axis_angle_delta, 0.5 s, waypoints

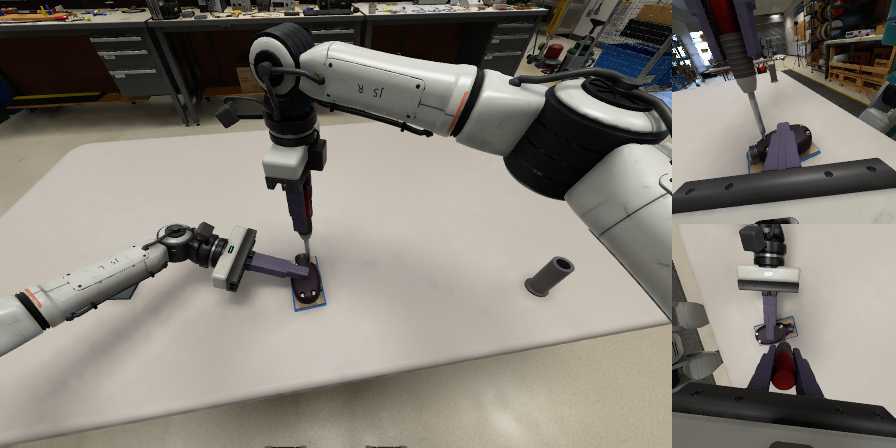R 484 61 190, 0 1 -100, 98 -18 0, 30. L 446 72 57, -8 -95 -30, -100 9 0, 0. Base. Head 0 47. Camera 149 0 534, 68 0 -73, 0 -100 0

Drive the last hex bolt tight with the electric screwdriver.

right position: 0.1 0.0 -0.3; rotation: -0.54 0.82 0.21 0.4; gripper: 0.0
left position: 0.0 0.0 -0.3; rotation: 0.98 0.19 0.12 0.5; gripper: 0.0
base: 0.0 0.0 0.0
